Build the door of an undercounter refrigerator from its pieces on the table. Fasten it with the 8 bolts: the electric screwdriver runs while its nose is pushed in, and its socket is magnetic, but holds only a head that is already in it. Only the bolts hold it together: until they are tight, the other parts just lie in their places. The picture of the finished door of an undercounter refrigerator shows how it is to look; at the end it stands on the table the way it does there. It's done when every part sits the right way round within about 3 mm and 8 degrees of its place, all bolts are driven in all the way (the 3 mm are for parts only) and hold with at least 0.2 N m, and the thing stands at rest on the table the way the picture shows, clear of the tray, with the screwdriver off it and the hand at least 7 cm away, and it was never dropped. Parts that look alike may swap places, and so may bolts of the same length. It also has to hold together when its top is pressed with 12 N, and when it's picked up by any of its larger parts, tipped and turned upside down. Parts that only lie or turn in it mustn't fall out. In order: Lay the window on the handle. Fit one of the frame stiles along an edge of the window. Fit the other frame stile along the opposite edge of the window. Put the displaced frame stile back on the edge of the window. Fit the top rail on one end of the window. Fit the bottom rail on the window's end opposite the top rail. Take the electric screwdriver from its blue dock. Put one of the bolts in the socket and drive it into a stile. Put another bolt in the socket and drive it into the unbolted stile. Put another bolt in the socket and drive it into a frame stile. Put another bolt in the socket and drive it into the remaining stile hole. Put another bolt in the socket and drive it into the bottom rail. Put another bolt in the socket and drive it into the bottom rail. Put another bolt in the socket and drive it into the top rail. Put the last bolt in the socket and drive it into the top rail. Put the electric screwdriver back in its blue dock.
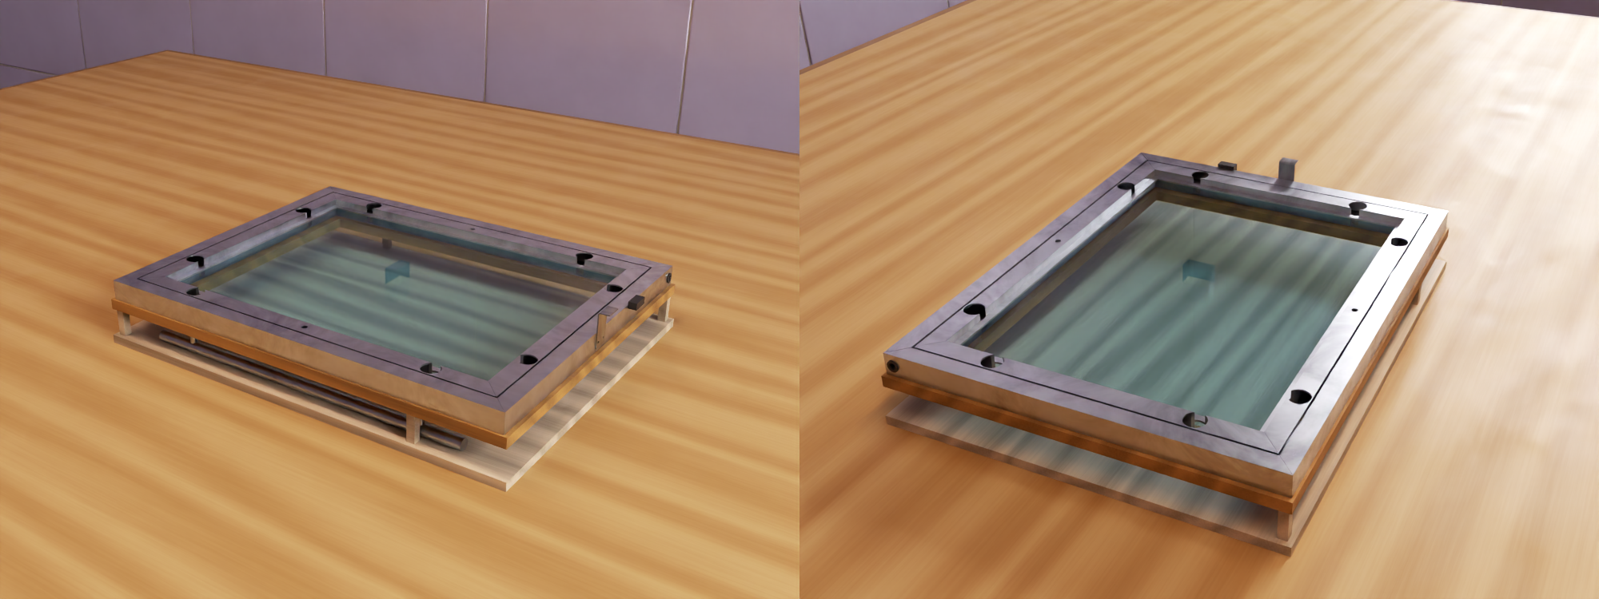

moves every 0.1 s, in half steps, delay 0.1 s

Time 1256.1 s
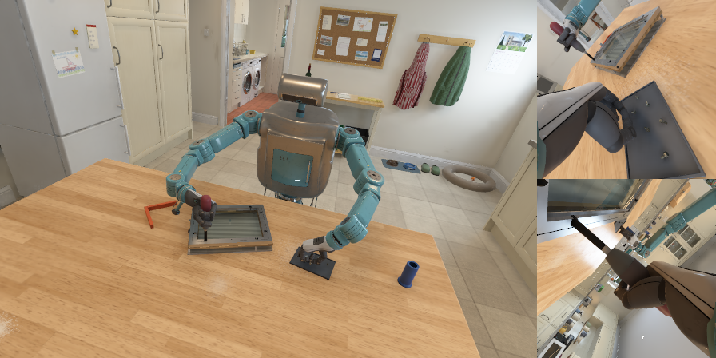C529 R462643425516505401599501516000t536562603i519535571m505534570e439632537 L555683426500600500598500480000t517461606i519449608m507456570e610626479

R498514501
R498508501 L499496498
R498500501 L500488500
R498486501 L499476503497502503500
R503472501 L496470508494504506500
R510454505497498499500 L493468515491508510500
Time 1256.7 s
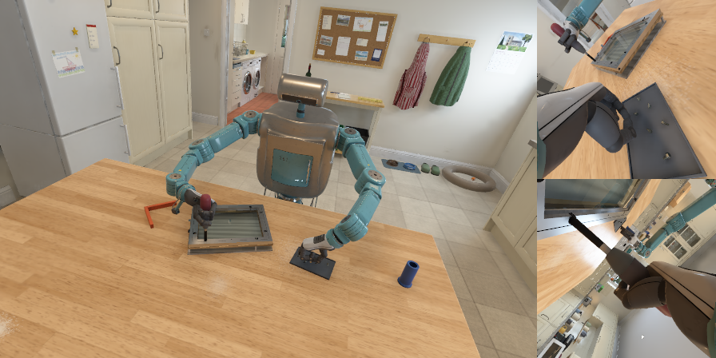C529 R462642425516505401599501516000t536562603i520535571m506534570e438632537 L555680427498600498598501479000t517461606i519449608m507456570e614624479

R523438511500494500500 L488468526486512514500e549494506
R542444517501490502500 L486474531483516517500
R557446522500488500500 L483478530480518520500
R570444530500486500500 L482480532478520523500
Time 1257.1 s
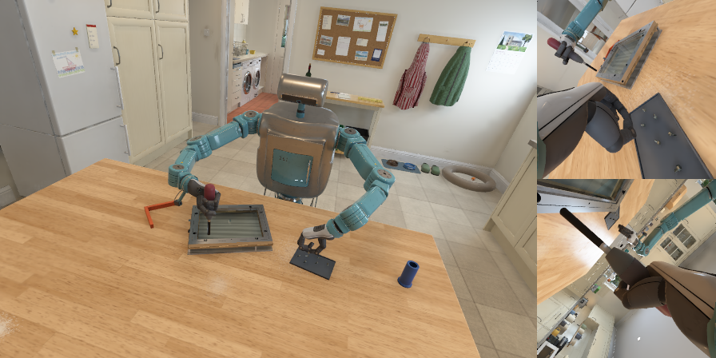C529 R469631427521503402598502521000t536562603i520535571m506534570e435627539 L551674431488598488595508469000t517461606i519449608m507456570e625624481

R577444536502484499500 L482478532478520523500
R581446537502482499500 L482478532478520523500
R581450537500480500500 L479480531478520523500
R581450537501480502500 L479480531478518523500
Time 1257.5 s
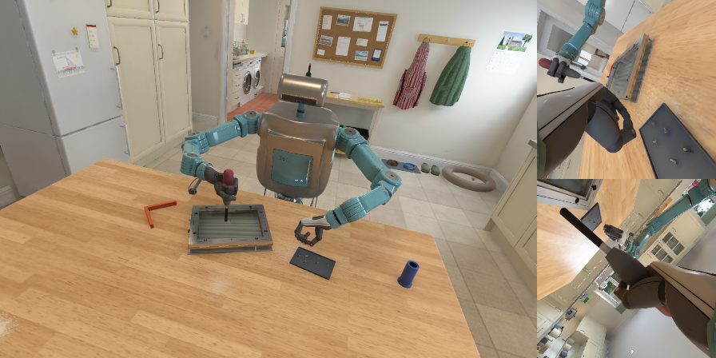C529 R486619434532503405595501532000t536562603i520535571m506534570e433623540 L546669437469592475587517454000t517461606i519449608m507456570e632628484

R581448537503480501500 L480482533478518523500
R582444539502482499500 L481482535478520523500e522514513
R584446538500482500500 L480482533478520523500
R583444536500482500500 L481482530477520523500
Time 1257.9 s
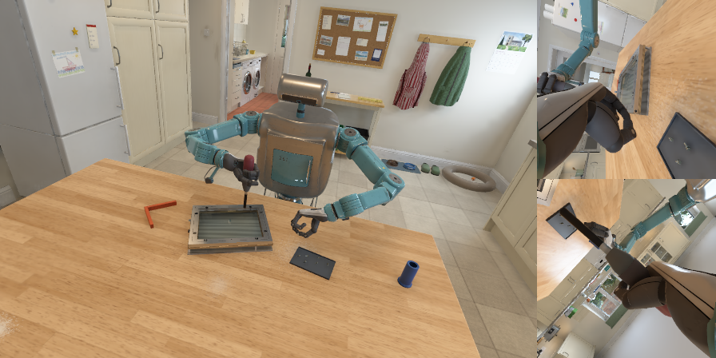C529 R503608443544503410590501544000t536562603i520535571m506534570e434617537 L541664443451580467576521439000t517461606i519449608m507456570e637631487

R585444535502482499500 L481482530477520523500
R583444536503482501500e519458476 L481480530478520521500
R579448537501482502500 L481480530478520521500
R569454532500484500500 L481482530478520523500
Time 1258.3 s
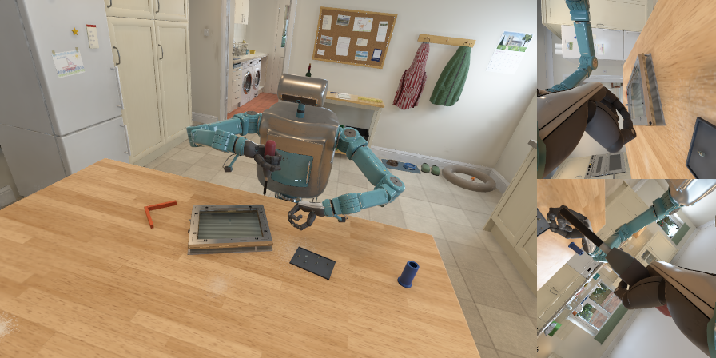C529 R522596450555503417583502555000t536562603i520535571m506534570e438609533 L535659450434565463563521425000t517461606i519449608m507456570e638636489

R558462526500486500500 L481482530478520523500
R540472517502490499500i502512485 L479482529478518523500
R522482509503494501500 L477482530477518523500
R510494503 L477482530476520521500e489520506
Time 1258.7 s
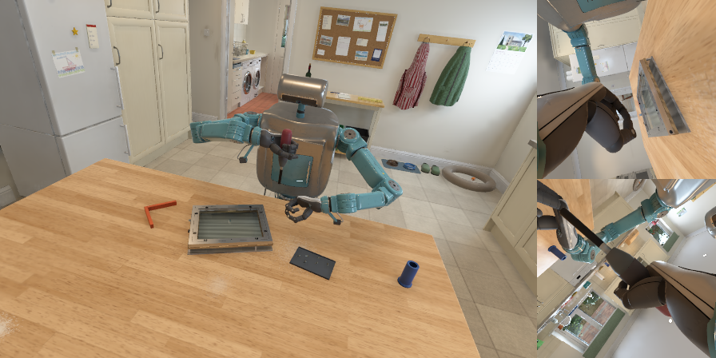C529 R533589456563503422578501563000t536562603i520535571m506534570e442606529 L530654457418544464546516413000t517461606i519449608m507456570e637642492

R503498501 L479482529478520521500
R500500500500500500500 L479480529478520523500
L479482529478520523500
L481484524481516519500
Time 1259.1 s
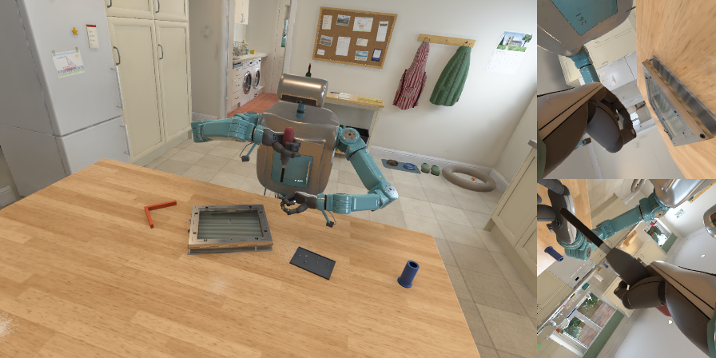C529 R534589456563503422578501563000t536562603i520535571m506534570e442606529 L524649463407525472531507405000t517461606i519449608m507456570e634647493

L485486518484514514500
L490490512487510511500
L494494506492506507500
L498498505
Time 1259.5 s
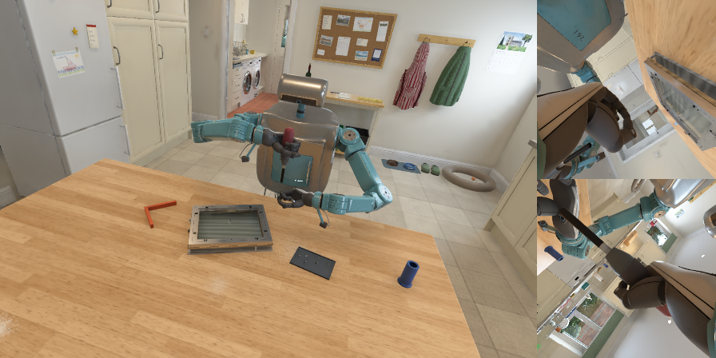C529 R533589456563503422578501563000t536562603i520535571m506534570e442606529 L522646466404515477524500403000t517461606i519449608m507456570e631649493

hold
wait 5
Rm499509486
hold
hold
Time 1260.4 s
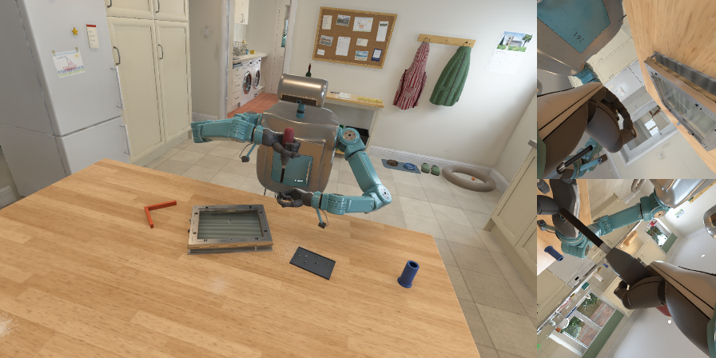C529 R533589456563503422578501563000t536562603i520535571m505534570e442606529 L522646466404514477523500403000t517461606i519449608m507456570e631649493

hold
hold
Rm500510487
hold
hold
hold
Rm501510487
hold
hold
hold
Rm500510488
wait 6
R501506502501498502500 L500500500498504501500
R501516502501494502500 L500498500498510501500
R503528501502490499500 L500498500496514501500
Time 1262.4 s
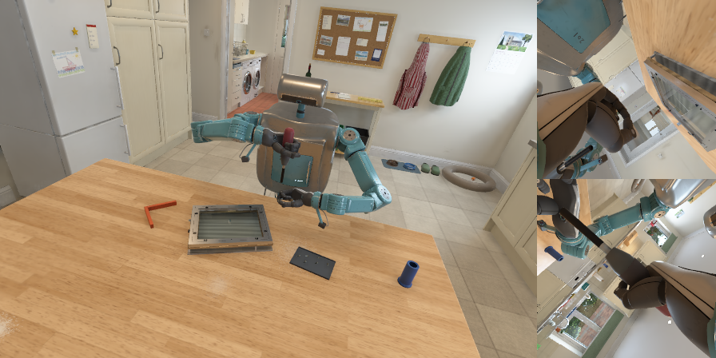C529 R534590456564503423577502564000t536562603i520535571m506534570e443607529 L522646467403514479521499402000t517461606i519449608m507456570e630649492

R503538501502486499500 L500500500496514499500
R503546503500484500500 L500500500496512499500e486488490
R504548505500484500500 L500500500496510499500
R503542503500488500500
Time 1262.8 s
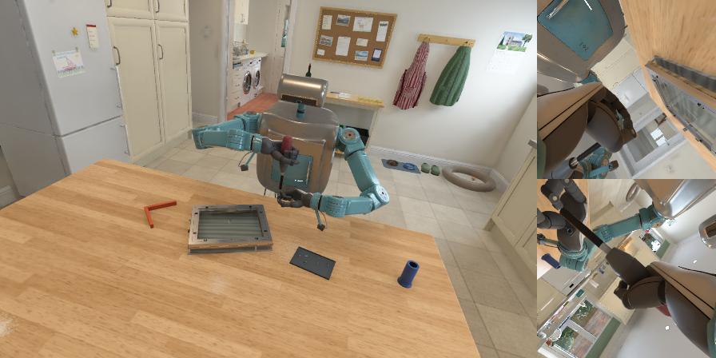C529 R534600457572502431569501572000t536562603i520535571m506534570e445614527 L521646467401513489511496401000t517461606i519449608m507456570e627647491

R503532503503492501500 L500500500500502500500
R501518502 L500500500
R501510502
hold
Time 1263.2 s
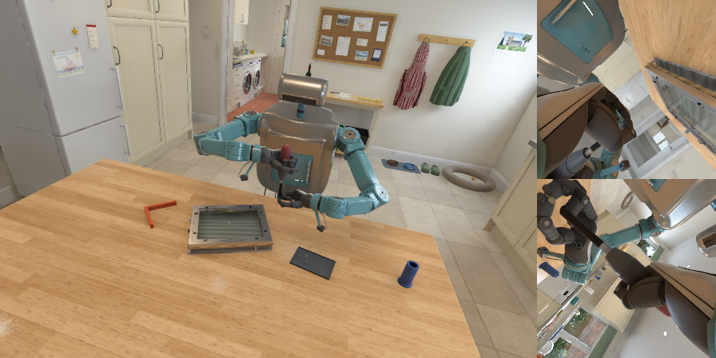C529 R535605457575503434567501575000t536562603i520535571m506534570e446617527 L521646467401513490510496401000t517461606i519449608m507456570e626647490

hold
hold
Rm499510488
hold
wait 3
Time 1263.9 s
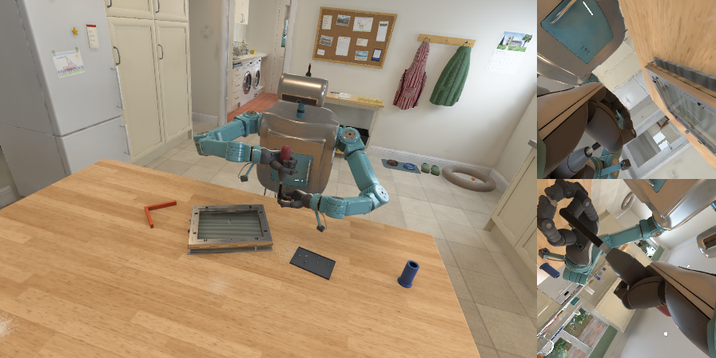C529 R535605457575503433567501575000t536562603i520535571m505534570e446617527 L521646467401513490510496401000t517461606i519449608m507456570e626647490

Rm500510488
hold
hold
hold
Rm501510487
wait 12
Rm500510488
hold
hold
hold
hold
hold
hold
hold
Rm499510487
hold
hold
hold
hold
hold
Rm500510488
hold
L500496500
Rm501510487 L500492500503500501500
L500490500
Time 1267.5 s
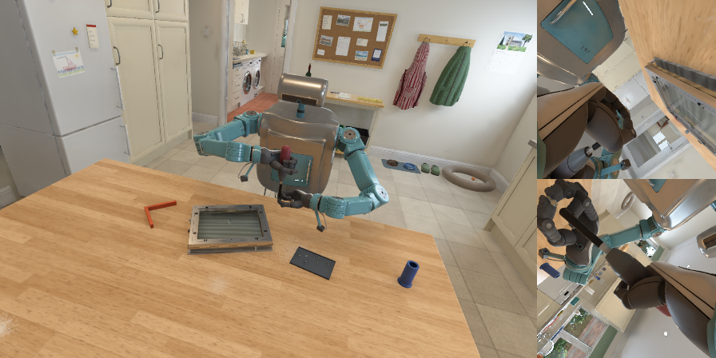C529 R535605457575503433567501575000t536562603i520535571m505534570e446617527 L521645467401513490510496401000t517461606i519449608m507456570e626647490

L498490501502500499500e494506502
L498490501502500499500
L500494500
L502496499
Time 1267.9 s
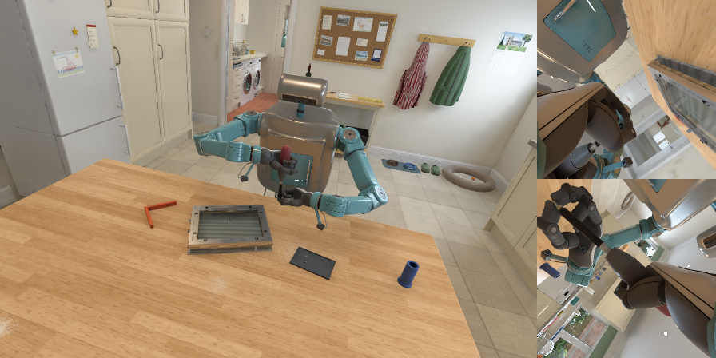C529 R535605457575503433567501575000t536562603i520535571m506534570e446617527 L521643467401513490510498400000t517461606i519449608m507456570e625648490

L502496499
L500496500
L500496500
L500496500
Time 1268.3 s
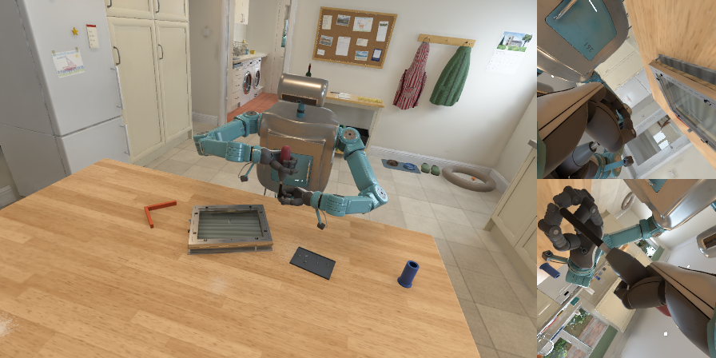C529 R535605457575503433567501575000t536562603i520535571m506534570e446617527 L521643467401513490510498401000t517461606i519449608m507456570e625648490

L500496500
L502496499
hold
R500500500500500500500
